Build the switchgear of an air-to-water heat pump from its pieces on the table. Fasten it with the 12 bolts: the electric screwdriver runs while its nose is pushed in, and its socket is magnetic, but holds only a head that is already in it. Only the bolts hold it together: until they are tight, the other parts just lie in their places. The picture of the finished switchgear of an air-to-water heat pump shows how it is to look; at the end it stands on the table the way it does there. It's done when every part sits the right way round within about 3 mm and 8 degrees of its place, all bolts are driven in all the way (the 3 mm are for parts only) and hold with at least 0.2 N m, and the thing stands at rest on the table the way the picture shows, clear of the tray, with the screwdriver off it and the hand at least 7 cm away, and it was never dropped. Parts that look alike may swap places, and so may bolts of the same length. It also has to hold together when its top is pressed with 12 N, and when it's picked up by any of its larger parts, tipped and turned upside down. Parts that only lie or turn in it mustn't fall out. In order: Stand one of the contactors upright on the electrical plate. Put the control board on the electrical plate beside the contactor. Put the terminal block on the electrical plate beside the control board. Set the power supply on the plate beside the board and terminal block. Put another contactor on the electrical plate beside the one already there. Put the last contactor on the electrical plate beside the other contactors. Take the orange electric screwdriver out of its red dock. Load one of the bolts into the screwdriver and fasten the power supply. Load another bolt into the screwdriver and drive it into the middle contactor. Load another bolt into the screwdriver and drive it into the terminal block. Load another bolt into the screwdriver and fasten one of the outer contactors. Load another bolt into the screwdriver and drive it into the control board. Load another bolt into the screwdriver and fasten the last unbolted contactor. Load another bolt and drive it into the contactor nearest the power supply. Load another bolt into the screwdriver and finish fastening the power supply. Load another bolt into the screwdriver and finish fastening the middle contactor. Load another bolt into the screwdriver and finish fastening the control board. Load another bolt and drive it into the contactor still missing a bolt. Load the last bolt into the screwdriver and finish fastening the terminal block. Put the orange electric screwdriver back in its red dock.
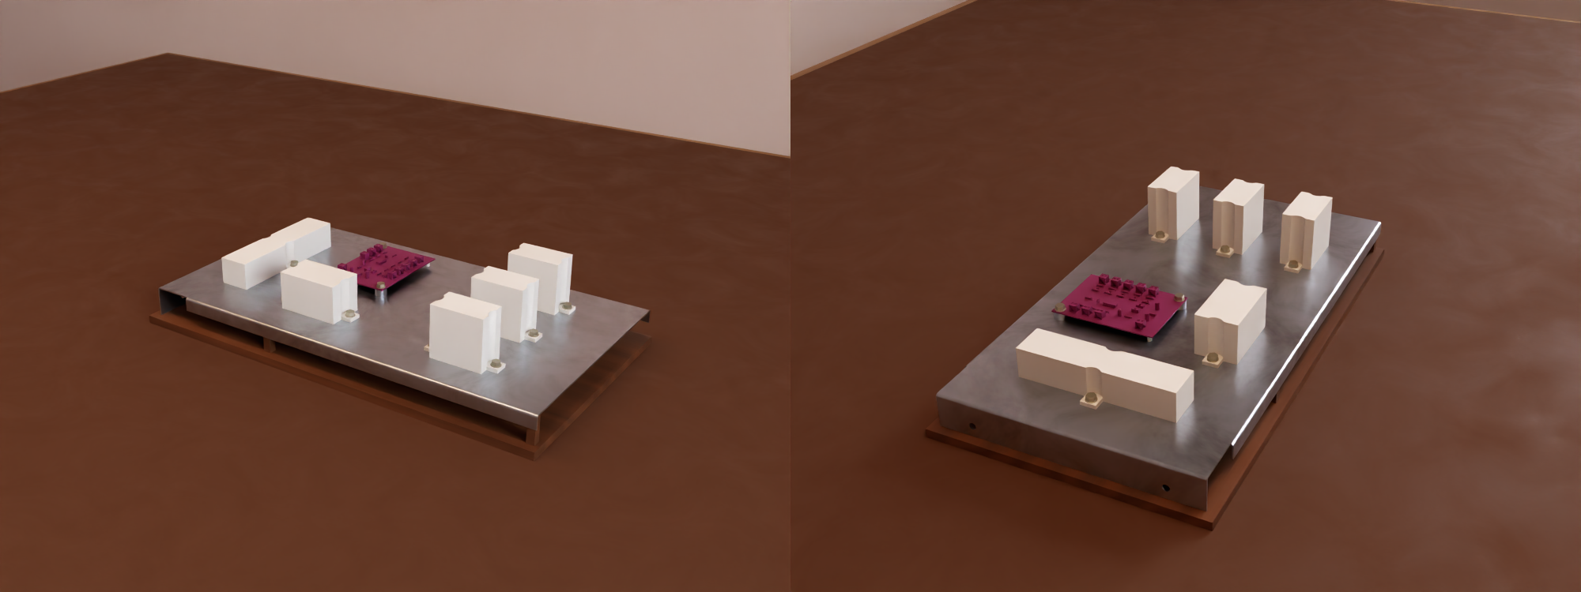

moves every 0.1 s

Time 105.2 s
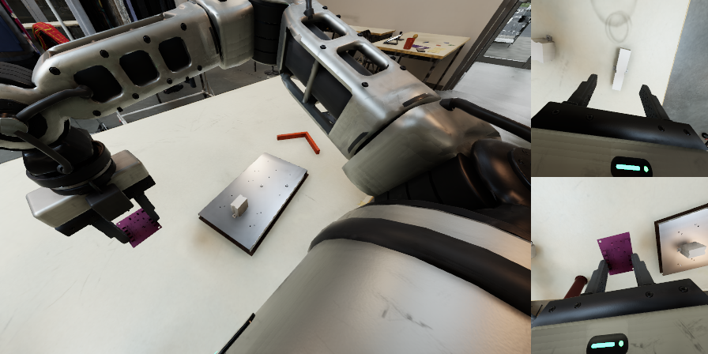C546 R447572291499600500562500578041e503507332 L357585225500600500411500455075e391526162 E457546

R542499530
R543501530500498499500
R542502531
R541501531500499500500
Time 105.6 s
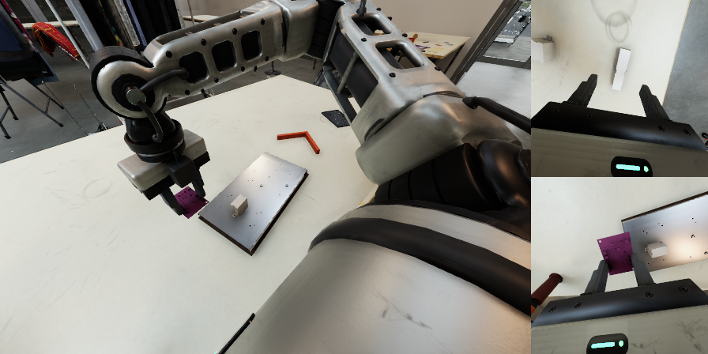C546 R465572305500600500561500580041e524507340 L357585225500600500411500455075e391526161 E457546

R541499530500498500500
R542499531
R541502531500498499500
R541505530e552513496
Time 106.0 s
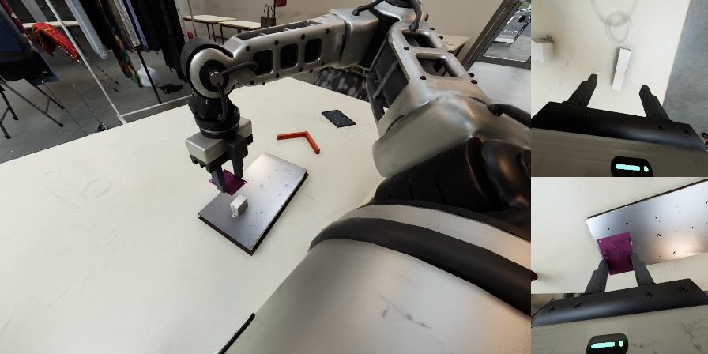C546 R483573318499600500558501581041e549512343 L357585225500600500411500455075e391526161 E457546

R540510529500499499500
R539514528501499500500
R537518527501498499500
R534519525500498499500
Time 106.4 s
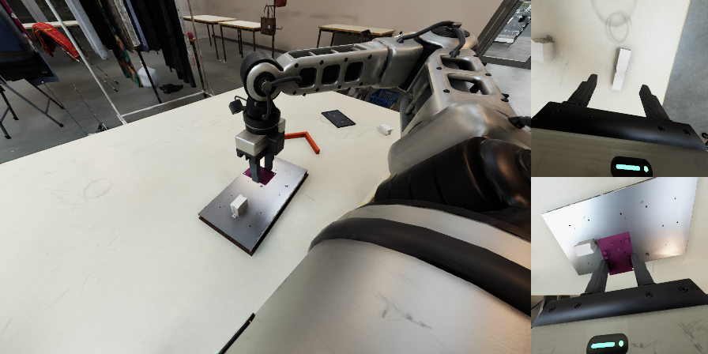C546 R500580330500600500556500583041e570521338 L357585225500600500411500455075e391526161 E457546

R529520522
R521522516
R512523509
R505522504
